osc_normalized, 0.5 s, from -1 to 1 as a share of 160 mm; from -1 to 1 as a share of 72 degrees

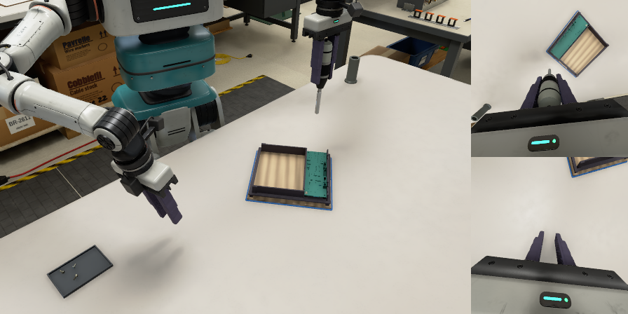R 529 -177 84, -3 27 -96, 89 45 10, 29. L 381 318 236, 2 -1 -100, 20 -98 1, 37. Base. Camera 1157 -319 718, -71 35 -61, 45 89 -1

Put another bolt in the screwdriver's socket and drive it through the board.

[0.051, -0.700, -0.021, -0.133, -0.025, 0.062, 0.38, -0.089, 0.070, 0.026, 0.000, 0.001, -0.059, 0.68, 0.000, 0.000, 0.000]
